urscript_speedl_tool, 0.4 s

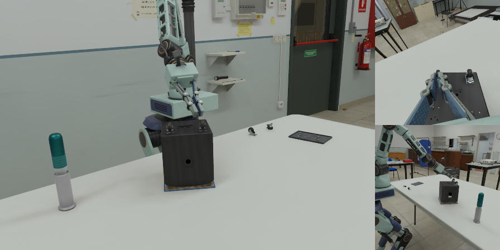R 17 227 935, 29 58 -76, -94 1 -35, 6. Base. Camera 1216, -1 28 96, 100 5 0

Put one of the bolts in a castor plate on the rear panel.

speedl(in_tool([-0.003, 0.004, 0.009, 0.00, 0.01, -0.02]), a=5)
rq_move(255)
set_base([0.000, 0.000, 0.000])
